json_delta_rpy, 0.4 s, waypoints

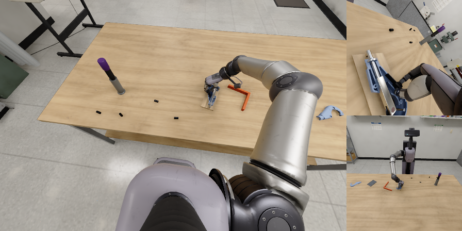R 564 -135 33, 1 0 -100, -12 99 0, 8, tips 11 24 105, 13 51 106, 6 38 53, -9 36 47. Base. Head 8 64. Camera 112 7 575, 43 6 -90, 14 -99 0

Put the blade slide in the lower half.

{"arm": {"position": {"x": 0.5, "y": 1.1, "z": 0.0}, "grip": 0.19, "thumb": {"thumb_x": 1.2, "thumb_y": -5.7, "thumb_z": -0.1}, "index": {"index_x": -0.1, "index_y": 3.9, "index_z": -0.2}, "middle": {"middle_x": 0.0, "middle_y": 0.0, "middle_z": -0.1}, "ring": {"ring_x": 0.0, "ring_y": -0.2, "ring_z": 0.1}}, "base": {"forward": 0.0, "left": -0.1, "turn_left": 0.0}}
